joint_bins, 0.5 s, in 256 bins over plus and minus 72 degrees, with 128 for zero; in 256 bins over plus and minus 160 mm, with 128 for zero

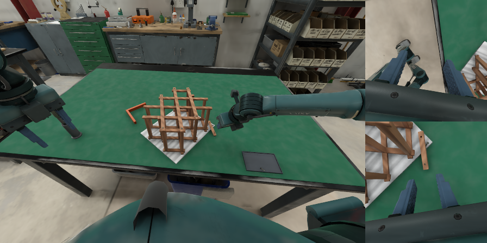R joints 94 61 -113 118 -124 58 62, 483 -260 126, 47 2 -89, 11 -99 4, 34. L joints 101 65 -88 114 -81 99 100, 401 288 273, 1 1 -100, 76 -64 0, 62. Torso joints 387. Base. Head -9 45. Camera 110 -13 557, 70 -12 -71, -16 -99 0

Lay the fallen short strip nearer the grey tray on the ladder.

120 120 123 116 118 118 138 79 128 128 128 128 128 128 128 144 126 128 128 128 128 128
